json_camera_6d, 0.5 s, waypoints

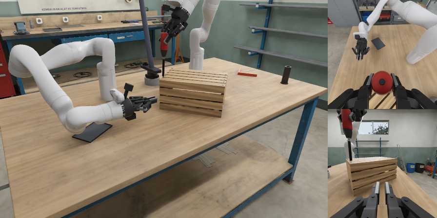R -54 -36 982, 82 -25 52, 58 36 -73, 11. L 6 -327 1083, -55 83 2, -53 -37 76, 37. Camera 534, 0 -90 -44
{"right": {"position": [-0.054, -0.036, 0.982], "rotation": [0.001, -0.897, -0.441, 0.577, 0.361, -0.733], "gripper": 0.011}, "left": {"position": [0.006, -0.327, 1.083], "rotation": [-0.639, -0.412, -0.650, -0.533, -0.372, 0.760], "gripper": 0.037}}

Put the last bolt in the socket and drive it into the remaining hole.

{"right": {"position": [-0.054, -0.036, 0.982], "rotation": [0.008, -0.894, -0.448, 0.579, 0.369, -0.727], "gripper": 0.011}, "left": {"position": [-0.002, -0.326, 1.077], "rotation": [-0.663, -0.367, -0.653, -0.540, -0.369, 0.756], "gripper": 0.027}}
